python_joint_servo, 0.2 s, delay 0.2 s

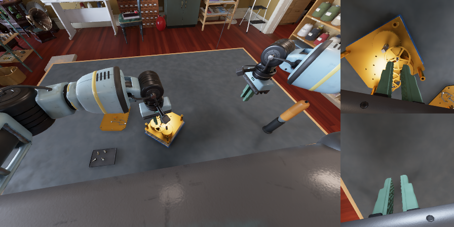R joints 100 66 -82 96 -95 88 -58, 491 -415 173, 0 0 -100, 100 -3 0, 14. L joints 101 14 -93 95 -100 83 -91, 449 -4 128, 1 -5 -100, -13 99 -5, 14. Torso joints 449. Camera 160 -11 592, 57 -9 -82, -15 -99 0
right.servo_j([1.742, 1.149, -1.436, 1.679, -1.662, 1.531, -1.011])
right.gripper.move(0.014)
left.servo_j([1.769, 0.246, -1.625, 1.660, -1.753, 1.442, -1.583])
left.gripper.move(0.014)
torso.move(0.449)

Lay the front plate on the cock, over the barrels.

left.servo_j([1.778, 0.247, -1.617, 1.665, -1.741, 1.453, -1.582])
